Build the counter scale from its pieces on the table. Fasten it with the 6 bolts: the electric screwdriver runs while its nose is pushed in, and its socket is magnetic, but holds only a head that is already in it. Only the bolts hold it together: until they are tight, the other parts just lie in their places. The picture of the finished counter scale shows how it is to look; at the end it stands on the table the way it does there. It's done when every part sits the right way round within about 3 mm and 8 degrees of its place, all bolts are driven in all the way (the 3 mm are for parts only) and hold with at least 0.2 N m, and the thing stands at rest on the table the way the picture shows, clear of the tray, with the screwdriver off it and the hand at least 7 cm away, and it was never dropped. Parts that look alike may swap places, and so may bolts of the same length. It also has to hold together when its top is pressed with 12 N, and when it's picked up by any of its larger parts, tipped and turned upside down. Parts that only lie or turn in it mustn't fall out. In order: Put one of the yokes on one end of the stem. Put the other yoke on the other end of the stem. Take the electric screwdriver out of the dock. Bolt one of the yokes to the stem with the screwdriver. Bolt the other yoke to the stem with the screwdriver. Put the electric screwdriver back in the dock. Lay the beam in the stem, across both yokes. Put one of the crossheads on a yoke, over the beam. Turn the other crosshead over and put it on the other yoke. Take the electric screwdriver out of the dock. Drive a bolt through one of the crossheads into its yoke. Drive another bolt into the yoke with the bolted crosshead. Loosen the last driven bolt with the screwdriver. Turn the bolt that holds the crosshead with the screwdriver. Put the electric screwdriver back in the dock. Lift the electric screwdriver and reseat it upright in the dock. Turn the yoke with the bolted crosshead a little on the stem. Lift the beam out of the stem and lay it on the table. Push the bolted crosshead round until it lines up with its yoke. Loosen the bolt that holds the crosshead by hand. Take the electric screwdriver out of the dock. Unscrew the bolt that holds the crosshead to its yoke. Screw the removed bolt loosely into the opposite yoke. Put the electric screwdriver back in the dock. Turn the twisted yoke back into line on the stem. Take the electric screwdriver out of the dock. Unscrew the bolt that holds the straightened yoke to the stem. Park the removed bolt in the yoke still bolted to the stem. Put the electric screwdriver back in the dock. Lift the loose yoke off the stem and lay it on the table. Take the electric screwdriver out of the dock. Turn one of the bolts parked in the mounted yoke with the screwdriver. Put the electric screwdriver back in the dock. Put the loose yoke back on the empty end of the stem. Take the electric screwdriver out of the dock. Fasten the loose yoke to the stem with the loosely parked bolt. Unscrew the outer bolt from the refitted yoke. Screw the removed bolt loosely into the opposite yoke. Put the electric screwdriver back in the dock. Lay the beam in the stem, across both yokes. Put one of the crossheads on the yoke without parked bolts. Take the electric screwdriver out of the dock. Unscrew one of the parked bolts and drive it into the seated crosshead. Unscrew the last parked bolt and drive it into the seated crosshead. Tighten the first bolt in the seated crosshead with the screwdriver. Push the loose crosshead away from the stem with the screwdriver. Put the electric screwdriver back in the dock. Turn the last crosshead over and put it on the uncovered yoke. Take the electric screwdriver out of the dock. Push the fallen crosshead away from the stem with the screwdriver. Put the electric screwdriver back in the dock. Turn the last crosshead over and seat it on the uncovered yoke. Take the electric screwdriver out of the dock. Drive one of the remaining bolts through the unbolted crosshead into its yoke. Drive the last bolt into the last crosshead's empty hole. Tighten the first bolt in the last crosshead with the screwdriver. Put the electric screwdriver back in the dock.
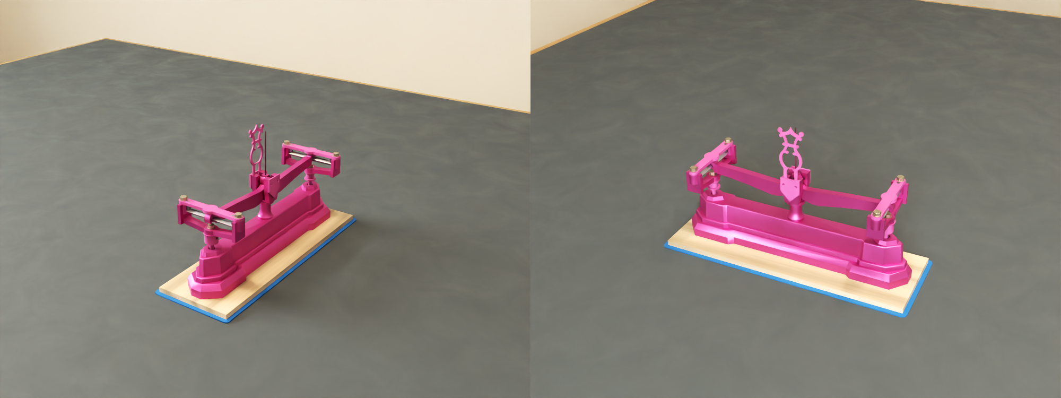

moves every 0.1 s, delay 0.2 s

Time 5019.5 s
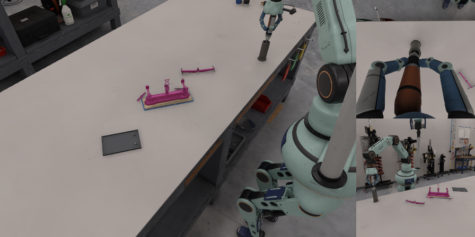C546 R608672561503600501408503460021t500475645i514507644m486506644e608573481

R500501500
hold
hold
hold
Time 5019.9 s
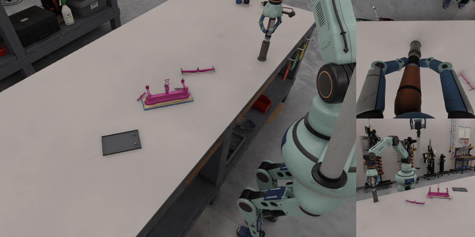C546 R608674561503600501408503460021t500475645i514507644m486506644e608574481

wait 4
R500500500
R500502500
R500504500
R500505500
R500505500
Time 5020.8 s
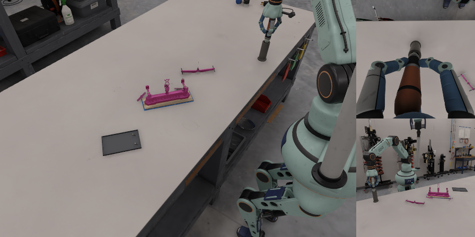C546 R608675561503600501408503460021t500475645i514507644m486506644e608574482

R500504500t500530482
R500504500t500531482
R500499500
Rt500529483
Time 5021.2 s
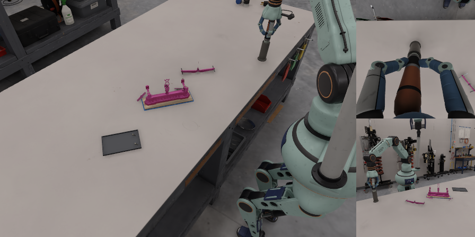C546 R608677561503600501408503460021t500475645i514507644m486506644e608575482

hold
Rt500530483
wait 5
Rt500529484i477483482m523482482
R500500501t500515494i489490493m511490493
Rt500499500i500499500m500500501
Rt500498500i502501500m498501500
R501500500t500496500i503502500m497502500
